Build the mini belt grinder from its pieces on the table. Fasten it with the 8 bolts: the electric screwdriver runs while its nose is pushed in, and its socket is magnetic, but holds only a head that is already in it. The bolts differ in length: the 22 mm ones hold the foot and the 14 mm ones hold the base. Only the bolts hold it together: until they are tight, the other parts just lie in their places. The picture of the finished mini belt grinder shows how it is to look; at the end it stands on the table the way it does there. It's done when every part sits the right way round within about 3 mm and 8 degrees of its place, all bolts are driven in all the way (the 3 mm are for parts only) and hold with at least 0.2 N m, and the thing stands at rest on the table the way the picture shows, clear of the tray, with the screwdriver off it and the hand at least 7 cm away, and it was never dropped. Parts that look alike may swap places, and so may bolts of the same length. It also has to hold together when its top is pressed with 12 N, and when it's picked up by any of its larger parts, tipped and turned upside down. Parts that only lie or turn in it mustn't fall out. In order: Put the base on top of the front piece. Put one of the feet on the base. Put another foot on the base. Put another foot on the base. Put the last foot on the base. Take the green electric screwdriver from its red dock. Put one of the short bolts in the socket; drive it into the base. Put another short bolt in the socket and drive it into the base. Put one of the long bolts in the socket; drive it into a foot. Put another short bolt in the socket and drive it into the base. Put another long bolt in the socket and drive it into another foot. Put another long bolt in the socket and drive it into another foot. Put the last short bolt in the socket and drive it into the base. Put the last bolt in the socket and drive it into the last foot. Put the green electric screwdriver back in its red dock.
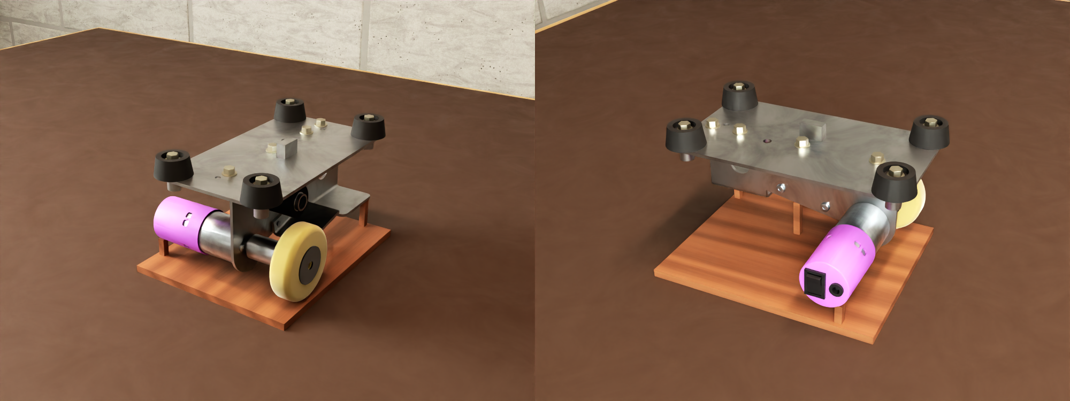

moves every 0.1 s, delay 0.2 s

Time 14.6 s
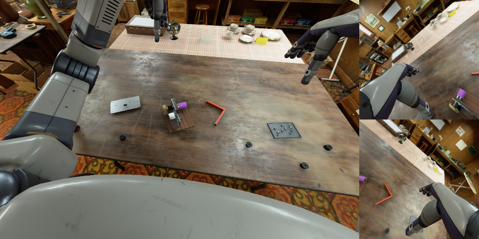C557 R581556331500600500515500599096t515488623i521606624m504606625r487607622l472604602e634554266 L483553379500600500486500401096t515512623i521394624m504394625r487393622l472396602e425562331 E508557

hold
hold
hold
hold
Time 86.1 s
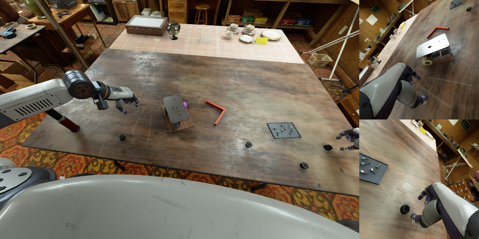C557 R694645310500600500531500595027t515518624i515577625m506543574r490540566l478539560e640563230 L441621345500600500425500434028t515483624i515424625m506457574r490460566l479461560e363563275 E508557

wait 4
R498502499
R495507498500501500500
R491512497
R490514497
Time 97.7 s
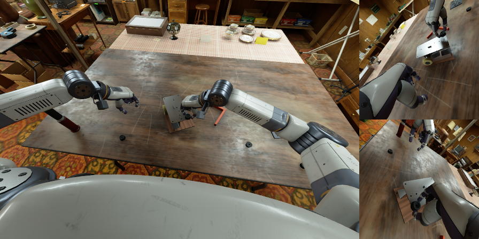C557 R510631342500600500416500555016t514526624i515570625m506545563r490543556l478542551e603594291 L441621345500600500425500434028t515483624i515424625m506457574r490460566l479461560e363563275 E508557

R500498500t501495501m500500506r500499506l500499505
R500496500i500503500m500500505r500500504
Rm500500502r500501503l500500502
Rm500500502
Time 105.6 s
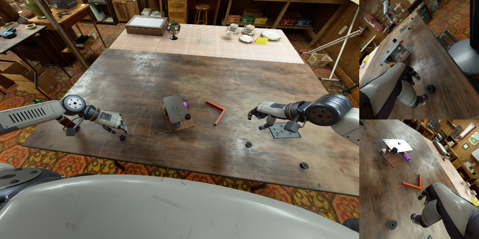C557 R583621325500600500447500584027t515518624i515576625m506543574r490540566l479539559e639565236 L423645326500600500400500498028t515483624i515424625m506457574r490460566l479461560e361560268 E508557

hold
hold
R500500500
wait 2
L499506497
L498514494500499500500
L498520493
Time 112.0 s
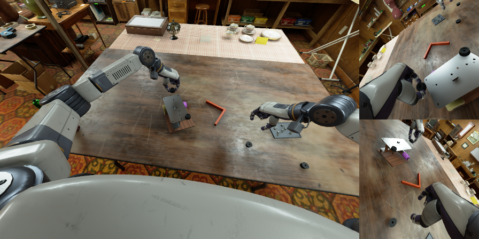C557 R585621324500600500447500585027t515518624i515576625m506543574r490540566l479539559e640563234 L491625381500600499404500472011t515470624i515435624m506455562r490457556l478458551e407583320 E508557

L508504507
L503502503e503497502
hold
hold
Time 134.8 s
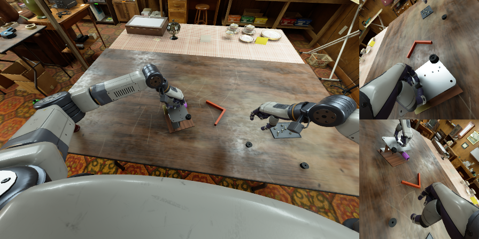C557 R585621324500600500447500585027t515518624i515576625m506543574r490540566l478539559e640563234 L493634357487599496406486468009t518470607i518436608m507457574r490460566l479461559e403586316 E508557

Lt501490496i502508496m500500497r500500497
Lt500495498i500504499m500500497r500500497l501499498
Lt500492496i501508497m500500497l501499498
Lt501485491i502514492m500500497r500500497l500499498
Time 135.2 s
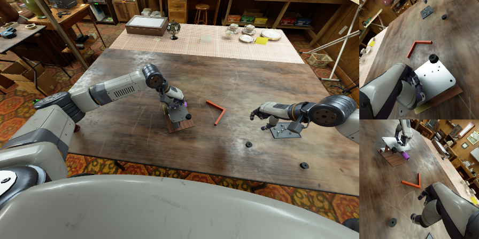C557 R585621324500600500447500585027t515518624i515576625m506543574r490540566l478539559e640563234 L493634357487599496406486468000t518463604i519443605m507456571r490460563l479461556e403586316 E508557

Lt502484490i503514491m500500497l500500498
Lt502481488i503516490m500500497r500499497l500500498
Lt502481488i503516491m500500497l500500498
Lt502480487r500499498l500499498
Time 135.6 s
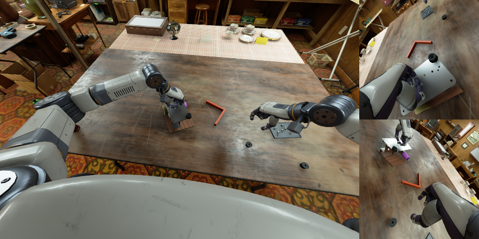C557 R585621324500600500447500585027t515518624i515576625m506543574r490540566l478539559e640563234 L493634357487599496406486468000t518462605i519445605m507456567r490460559l479460554e403586316 E508557

Lm500499498r500499498
L501501500500500500500t503478484i503516491
L501503500t502480487i502512494r500499499l500499499
Lt504485491r499499499l500499499
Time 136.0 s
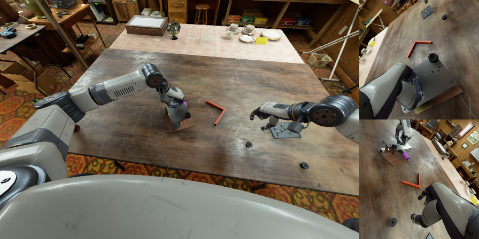C557 R585621324500600500447500585027t515518624i515576625m506543574r490540566l478539559e640563234 L492634357487599496406486468000t518459605i520451602m507456564r490458557l479459552e403585317 E508557

L500500500t505490497i501506499
L500500500t503506506i498492508m500501504r500501503l500501503
L500500500i498492507m500501507r500502506l500502505
L499500500m499501508r501502508l500502506
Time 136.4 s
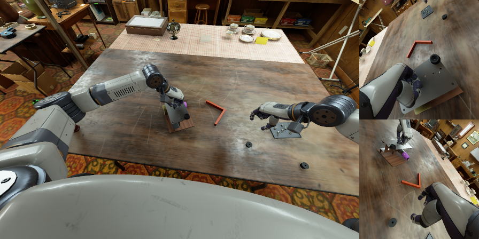C557 R585621324500600500447500585027t515518624i515576625m506543574r490540566l478539559e640563234 L493635357487599496406486468000t514451601i521457601m507455563r490457556l479458551e403586316 E508557

L498502501m499500506r500501506l501502505
Lm500500504r500500504
Lr500500502l500501502
Lm500500502
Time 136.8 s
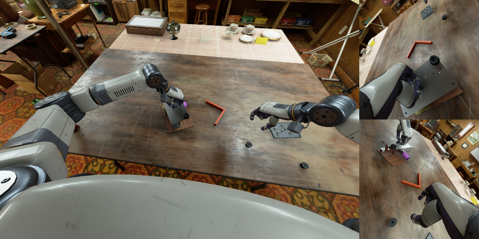C557 R585621324500600500447500585027t515518624i515576625m506543574r490540566l478539559e640563234 L493634357487599496406486468000t514455605i520452606m506457571r490460563l479460557e403586316 E508557

Lr500500501l500500501
hold
hold
hold
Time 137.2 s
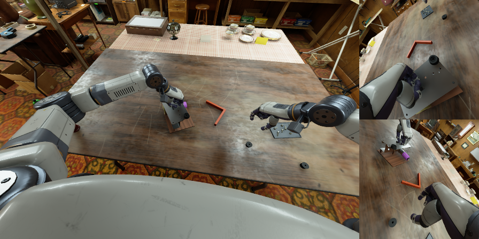C557 R585621324500600500447500585027t515518624i515576625m506543574r490540566l478539559e640563234 L492634357487599496406486468000t513455605i520452606m506457574r490460565l479461559e403586316 E508557

hold
hold
hold
hold
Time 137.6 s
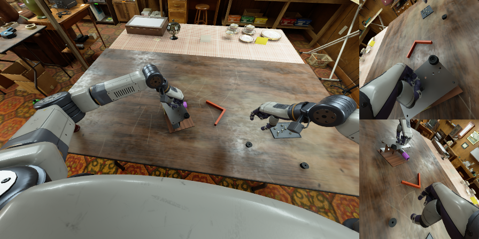C557 R585621324500600500447500585027t515518624i515576625m506543574r490540566l478539559e640563234 L493635357487599496406486468000t513455605i520452606m506457574r490459566l479461559e403586316 E508557

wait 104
L500498500
L500500500
hold
hold
hold
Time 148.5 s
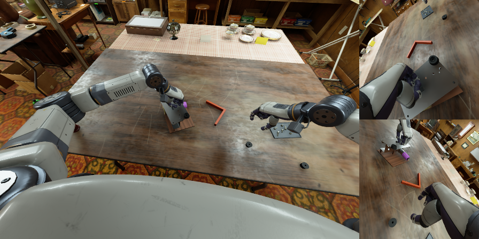C557 R585621324500600500447500585027t515518624i515576625m506543574r490540566l478539559e640563234 L493634357487599496406486468000t513455605i520452606m506457574r490459566l479461559e403586316 E508557

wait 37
L500498500
L500495500
L500493500
L500492500
L498492499501500496500t504504502i499495502
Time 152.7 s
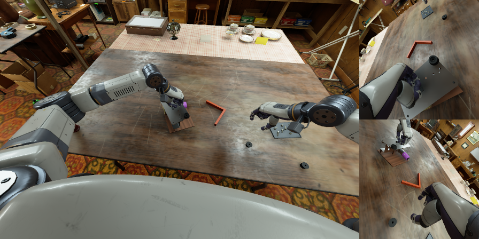C557 R585621324500600500447500585027t515518624i515576625m506543574r490540566l478539559e640563234 L493634357487599496406486468000t513455605i520452606m506457574r490459566l479461559e403585316 E508557

L496494499503499492500t503509502i498490502
L494499498504498489500t503512502i498487502
L493502499505498488500t503512502i498487502
L493504499504498488500t503509502
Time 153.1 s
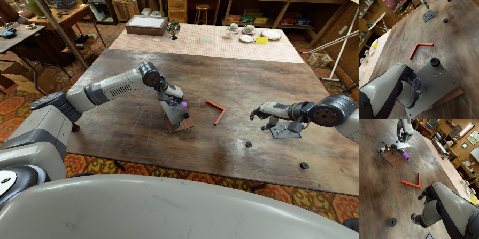C557 R585621324500600500447500585027t515518624i515576625m506543574r490540566l478539559e640563234 L492631356492600498406492467000t513456605i520451606m506457574r490459566l479461559e400585315 E508557

L494502499504498489500t502503500
L497501499502499493500t501501500
hold
hold
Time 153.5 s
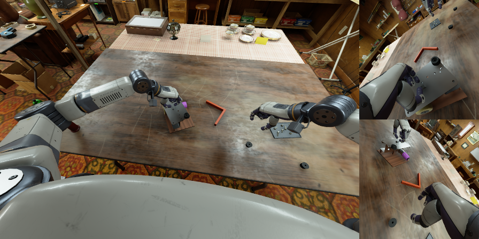C557 R585621324500600500447500585027t515518624i515576625m506543574r490540566l478539559e640563234 L490632356509600504407509465005t517467607i518439608m506457574r490459566l479461559e392588307 E508557

L500500500500500500500
hold
hold
hold
hold
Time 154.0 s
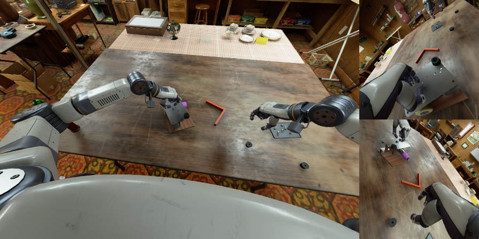C557 R585621324500600500447500585027t515518624i515576625m506543574r490540566l478539559e640563234 L490631356511599504407512464005t517468607i518439608m506457574r490459566l479461559e391588306 E508557

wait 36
L500501500
L501503501
L501506501
L501507501
L501506501
L501505500
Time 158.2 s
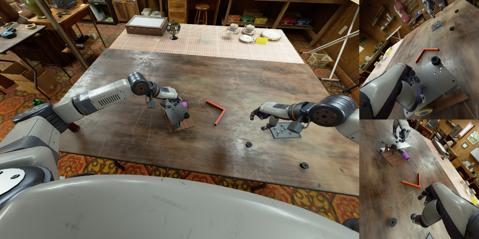C557 R585621324500600500447500585027t515518624i515576625m506543574r490540566l478539559e640563234 L490633356511599504407512465005t517468607i518439608m506457574r490459566l479461559e391589306 E508557

L500504500
L500504500
L500503501
L501503500
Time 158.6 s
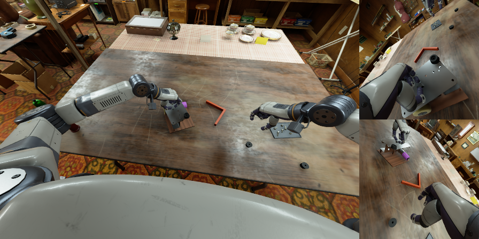C557 R585621324500600500447500585027t515518624i515576625m506543574r490540566l478539559e640563234 L490635356511599504407512465005t517468607i518439608m506457574r490459566l479461559e392590306 E508557

L501502500
L500502500
L500502501
L500502500
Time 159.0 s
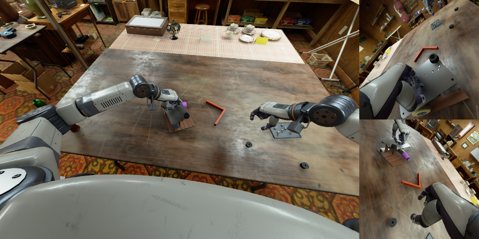C557 R585621324500600500447500585027t515518624i515576625m506543574r490540566l478539559e640563234 L491636357511599504407512464005t517468607i518439608m506457574r490459566l479461559e392590306 E508557

L500500500
hold
hold
Li500499501
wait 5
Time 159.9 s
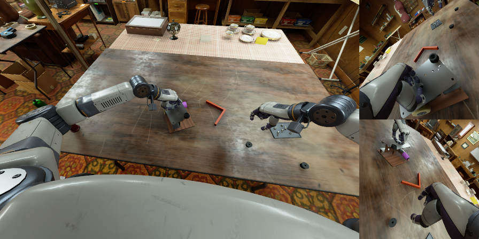C557 R585621324500600500447500585027t515518624i515576625m506543574r490540566l478539559e640563234 L491636357511599504407512464006t517468607i518438608m506457574r490459566l479461559e392590306 E508557

hold
Li499499500
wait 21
Li499500501
hold
Li500500501
hold
hold
hold
hold
hold
hold
hold
L501501500i499500500
hold
L502501501500500501500
hold
L502501501
L502501501499500501500
Li499498500
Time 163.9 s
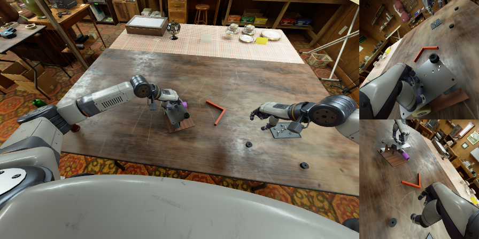C557 R585621324500600500447500585027t515518624i515576625m506543574r490540566l478539559e640563234 L491636357511599504407511464005t517468607i518439608m506457574r490459566l479461559e393590306 E508557

L503501501500500501500t500499499
L503501501500500501500
Lt500498499i499498501
L502501501t500499500
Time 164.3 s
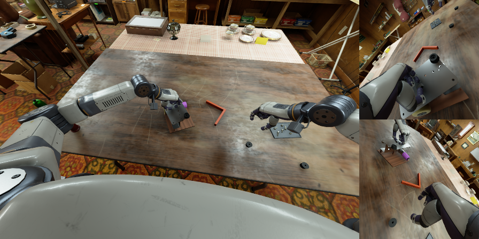C557 R585621324500600500447500585027t515518624i515576625m506543574r490540566l478539559e640563234 L491636357510599504407510464006t517469607i518439607m506457574r490459566l479461559e393590307 E508557

L502501500500500501500i499499502
L502501501
L502501501
L502501501499500501500i499498502
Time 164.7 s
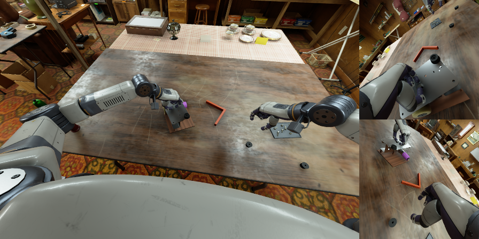C557 R585621324500600500447500585027t515518624i515576625m506543574r490540566l478539559e640563234 L492636357509600504407510464006t517468607i518439607m506457574r490460566l479461559e394590308 E508557

L503501501
L503502501500500501500
L503502501500500501500i499497501
L502501501t501498499
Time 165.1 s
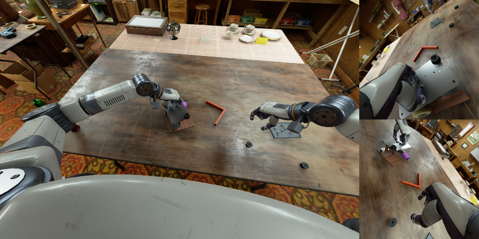C557 R585621324500600500447500585027t515518624i515576625m506543574r490540566l478539559e640563234 L492636357508600503407509464005t517468607i518439608m506457574r490460566l479461559e395590308 E508557

L502501501500500501500
L502501501500500501500
hold
hold
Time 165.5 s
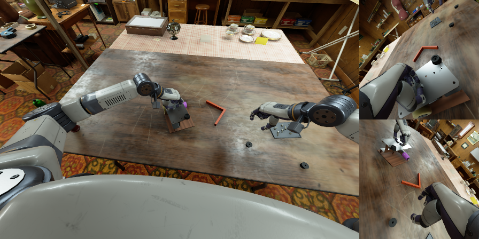C557 R585621324500600500447500585027t515518624i515576625m506543574r490540566l478539559e640563234 L493636358507600503407508464006t518468607i518438608m506457574r490460566l479461559e395590309 E508557

Lt500498499
hold
hold
hold
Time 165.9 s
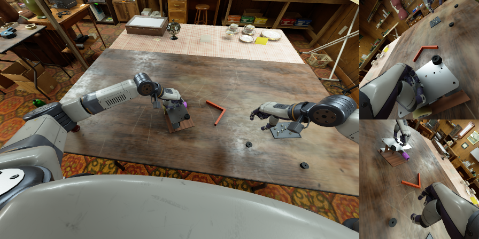C557 R585621324500600500447500585027t515518624i515576625m506543574r490540566l478539559e640563234 L493636358507600503407507464006t518468606i518438608m506457574r490460566l479461559e396590309 E508557

hold
Lt501497499
hold
hold
Li500499501
hold
Li500500501
Lt500497500
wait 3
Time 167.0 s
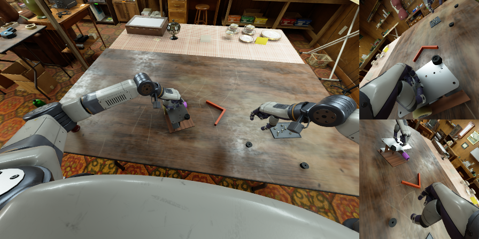C557 R585621324500600500447500585027t515518624i515576625m506543574r490540566l478539559e640563234 L493636358507600503407507464006t518468606i518438608m506457574r490460566l479461559e396590309 E508557

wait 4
Lt501497498
hold
hold
Li500501500
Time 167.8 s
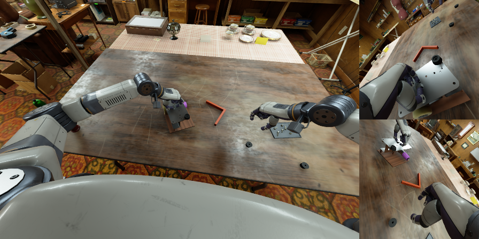C557 R585621324500600500447500585027t515518624i515576625m506543574r490540566l478539559e640563234 L493636358507600503407507464006t517468607i518438608m506457574r490460566l479461559e396590309 E508557

hold
hold
hold
hold
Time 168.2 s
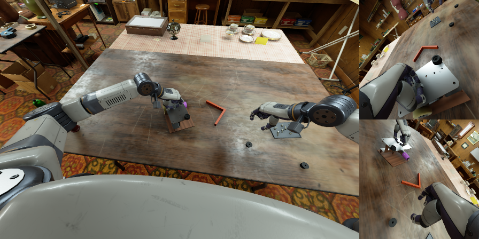C557 R585621324500600500447500585027t515518624i515576625m506543574r490540566l478539559e640563234 L493636358507600503407507464005t518468606i518439608m506457574r490460566l479461559e396590309 E508557

hold
Lt500496499
hold
Li499500500
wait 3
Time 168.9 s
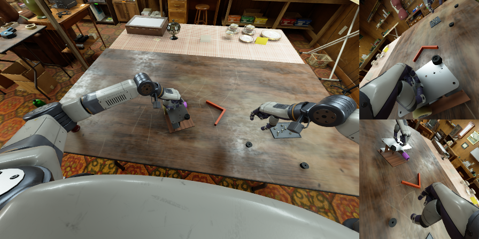C557 R585621324500600500447500585027t515518624i515576625m506543574r490540566l478539559e640563234 L493636358507600503407507464005t517467606i518439608m506457574r490460566l479461559e396590309 E508557

hold
Lt501497499
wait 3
L502501500
Lt500498499
L502502501i499499500
L502501501
Lt500500501i500500499
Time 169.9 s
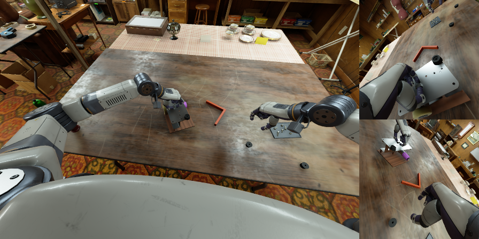C557 R585621324500600500447500585027t515518624i515576625m506543574r490540566l478539559e640563234 L493636357507600503407507464004t518467606i518438608m506457574r490460566l479461559e396590309 E508557

Li500501500
Lt500500501
L501501501t500501500
hold
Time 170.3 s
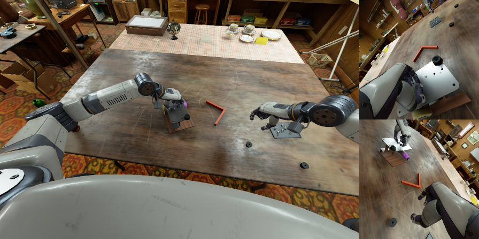C557 R585621324500600500447500585027t515518624i515576625m506543574r490540566l478539559e640563234 L494636358507600503407507464004t517467606i518438608m506457574r490460566l479461559e396590309 E508557

hold
Li500499500
L501501500
L501501500
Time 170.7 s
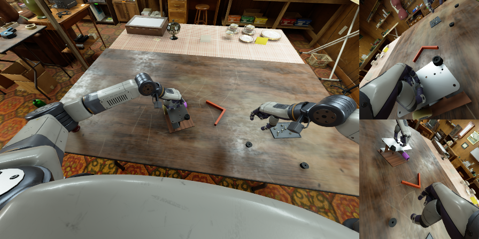C557 R585621324500600500447500585027t515518624i515576625m506543574r490540566l478539559e640563234 L494636358507600503407507464005t517468606i518439608m506457574r490460566l479461559e396590309 E508557

hold
hold
hold
hold
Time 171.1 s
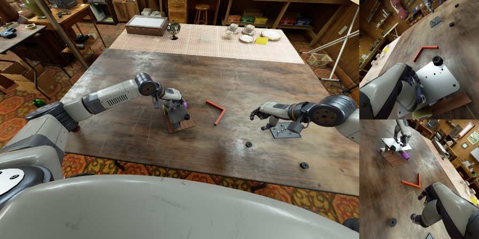C557 R585621324500600500447500585027t515518624i515576625m506543574r490540566l478539559e640563234 L494636358506600503407507464006t518468606i518438608m506457574r490460566l479461559e396590309 E508557

Le506518493
hold
hold
Lt500500501
hold
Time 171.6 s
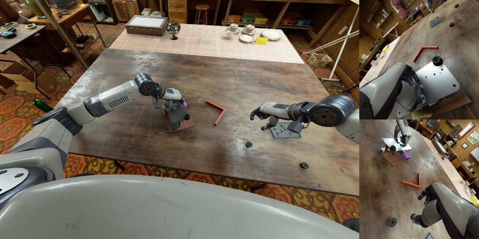C557 R585621324500600500447500585027t515518624i515576625m506543574r490540566l478539559e640563234 L494636358507600503407507464006t517468606i518438608m506457574r490460566l479461559e398595308 E508557

hold
hold
Lt500499500
hold
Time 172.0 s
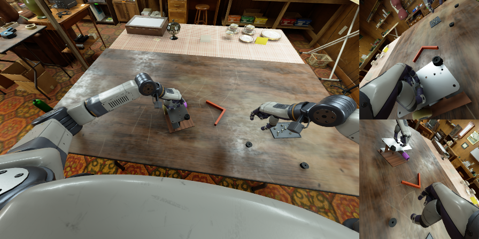C557 R585621324500600500447500585027t515518624i515576625m506543574r490540566l478539559e640563234 L494636358506600503407507464006t517468607i518438608m506457574r490460566l479461559e398595308 E508557

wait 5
Li500501500
hold
hold
hold
Lt501499500
hold
Li500499501
hold
Lt500499500
hold
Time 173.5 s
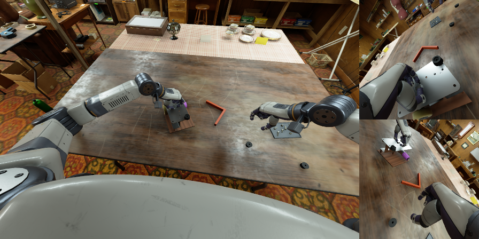C557 R585621324500600500447500585027t515518624i515576625m506543574r490540566l478539559e640563234 L494636358506600503407507464005t518468606i518439608m506457574r490460566l479461559e398595308 E508557

hold
Li499499500
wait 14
Li500499501
hold
Lt499499499
hold
Li499500501
hold
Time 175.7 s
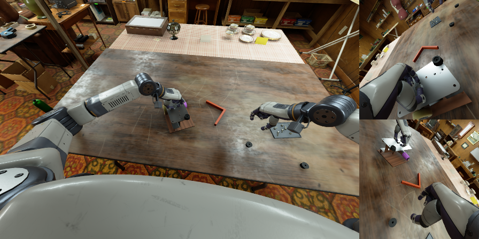C557 R585621324500600500447500585027t515518624i515576625m506543574r490540566l478539559e640563234 L494636358506600503407507464005t517468606i518438608m506457574r490460566l479461559e398595308 E508557

hold
Lt501499501i500501500
Lt501500501
Li500500499
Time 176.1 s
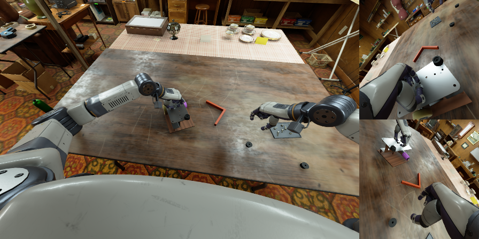C557 R585621324500600500447500585027t515518624i515576625m506543574r490540566l478539559e640563234 L494636358507600503407507464005t517467606i518438608m506457574r490460566l479461559e398595308 E508557

hold
hold
hold
hold
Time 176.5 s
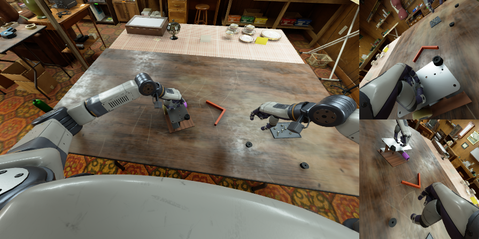C557 R585621324500600500447500585027t515518624i515576625m506543574r490540566l478539559e640563234 L494636358506600503407507464006t518468606i518438607m506457574r490460566l479461559e398595308 E508557

hold
hold
hold
hold
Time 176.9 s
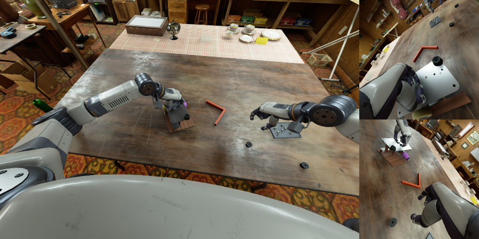C557 R585621324500600500447500585027t515518624i515576625m506543574r490540566l478539559e640563234 L494636358506600503407507464006t518468606i518438607m506457574r490460566l479461559e398595308 E508557

hold
hold
hold
hold
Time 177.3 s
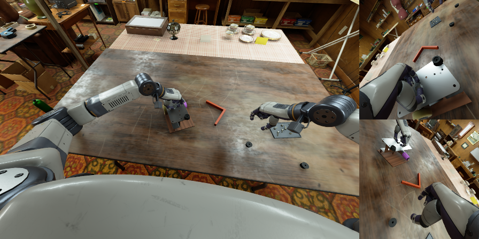C557 R585621324500600500447500585027t515518624i515576625m506543574r490540566l478539559e640563234 L494636358506600503407507464006t518468606i518438607m506457574r490460566l479461559e398595308 E508557

hold
hold
hold
hold
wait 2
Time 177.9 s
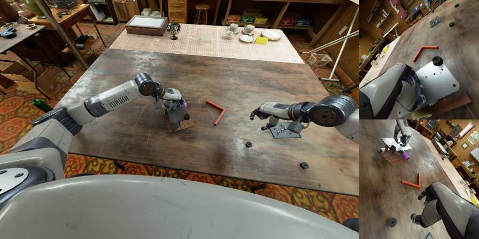C557 R585621324500600500447500585027t515518624i515576625m506543574r490540566l478539559e640563234 L494636358506600503407507464006t518468606i518438607m506457574r490460566l479461559e398595308 E508557

hold
hold
Lt499499500
hold
